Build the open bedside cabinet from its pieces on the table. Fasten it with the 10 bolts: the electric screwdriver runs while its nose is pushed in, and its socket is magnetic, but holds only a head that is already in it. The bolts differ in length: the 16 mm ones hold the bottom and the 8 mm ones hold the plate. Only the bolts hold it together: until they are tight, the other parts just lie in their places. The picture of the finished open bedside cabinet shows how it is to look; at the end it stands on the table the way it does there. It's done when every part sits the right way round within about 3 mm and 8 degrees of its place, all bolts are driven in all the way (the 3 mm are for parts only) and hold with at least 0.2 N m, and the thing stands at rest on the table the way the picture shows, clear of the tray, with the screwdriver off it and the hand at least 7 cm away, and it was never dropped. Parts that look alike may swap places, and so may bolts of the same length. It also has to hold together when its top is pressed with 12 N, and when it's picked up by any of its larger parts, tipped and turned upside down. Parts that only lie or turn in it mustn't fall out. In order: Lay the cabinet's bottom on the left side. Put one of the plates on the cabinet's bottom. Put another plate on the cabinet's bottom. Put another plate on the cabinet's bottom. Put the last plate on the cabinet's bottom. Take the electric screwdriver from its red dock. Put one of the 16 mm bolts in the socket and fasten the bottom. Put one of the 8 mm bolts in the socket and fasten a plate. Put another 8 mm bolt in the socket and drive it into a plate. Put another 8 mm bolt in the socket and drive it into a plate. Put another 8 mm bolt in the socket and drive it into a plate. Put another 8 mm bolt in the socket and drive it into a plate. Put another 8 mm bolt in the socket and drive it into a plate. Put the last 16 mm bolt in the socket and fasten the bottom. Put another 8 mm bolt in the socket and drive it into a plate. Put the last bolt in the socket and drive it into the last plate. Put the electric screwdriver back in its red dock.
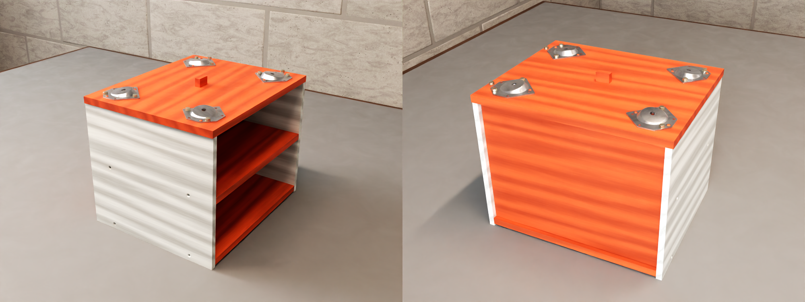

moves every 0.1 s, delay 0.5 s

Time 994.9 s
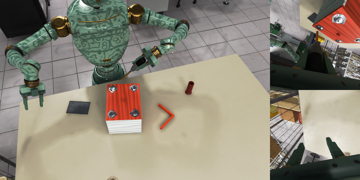C555 R356731386484586451576543549062e315707467 L493718444416545471541518411036e569711515

L504499500
hold
hold
hold
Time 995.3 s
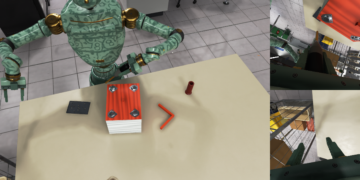C555 R328732398477586453583542537062e301707482 L471718435413545483528518406036e560711497

hold
hold
hold
hold
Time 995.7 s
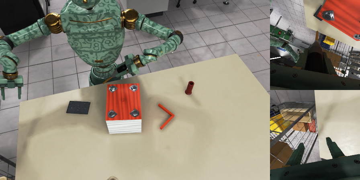C555 R327731399477586454583542537062e301707482 L471718435412545484527518405036e559711497

hold
hold
hold
hold
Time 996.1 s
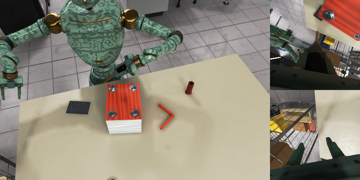C555 R327731398477586454583542537062e301707482 L471718435412545484527518405036e560711497

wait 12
R500499500499500500483
R502500496496500499500
R505500490492500497500
R510498482485499496500
R514495476478497496500
R520488472472493496500
R526481471468489496500
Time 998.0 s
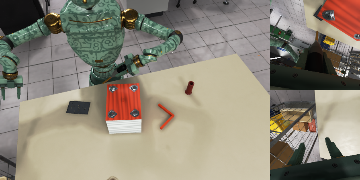C555 R328731398477585452583543536045e301707482 L471718435412545484527518405036e560711497

R532476475467485498500
R537473482467481500500
R542474492469478503500
R546475500470476505500
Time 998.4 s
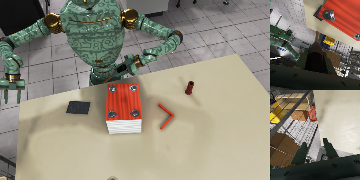C555 R334729388485568428584547526045e300711485 L471718435412545484527518405036e560711497

R551479509473474507500
R555484516476473509500
R557488524478473511500
R556492529479474512500
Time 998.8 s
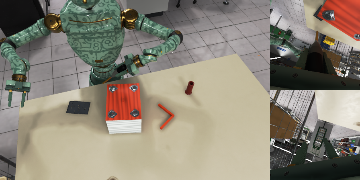C555 R349719380507529405578557523045e299715488 L471718435412545484527518405036e560711497

R552498533481475513500
R549503535482475514500
R547508537483475514500
R546512539483476514500
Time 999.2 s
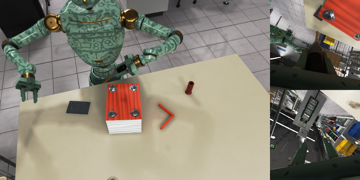C555 R372712386542498409560575526045e300721490 L471718435412545484527518405036e560711497

R543514541484476514500
R539516544485476515500
R535519546485475516500
R533524547485475517500e505497489
